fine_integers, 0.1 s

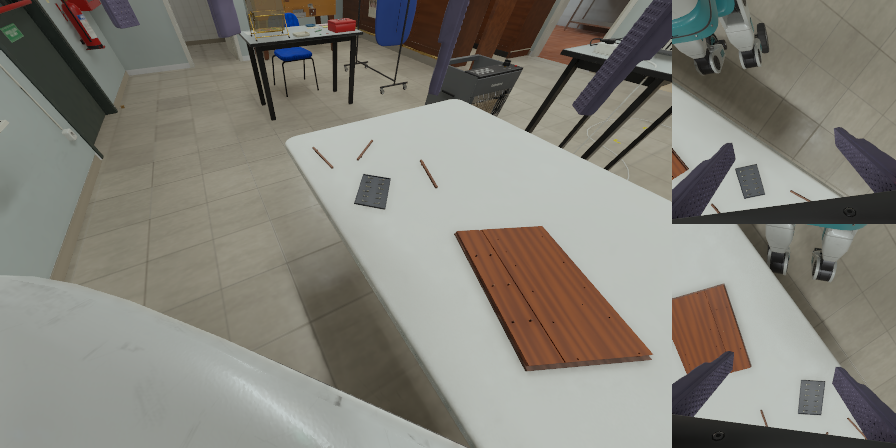R 437 -53 404, 0 1 -100, 0 100 1, 128. L 379 294 450, 0 0 -100, 0 100 0, 128. Base. Head 20 50. Camera 143 26 488, 61 22 -77, 34 -94 0
43724,-5286,40395,-70,31367,91,12800,37891,29437,44957,-42,31398,-28,12800,0,0,0,3477,8713

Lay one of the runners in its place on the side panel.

43682,-5263,40407,-88,31388,71,12800,37841,29453,44901,0,31388,-33,12800,4271,0,15,3471,8712
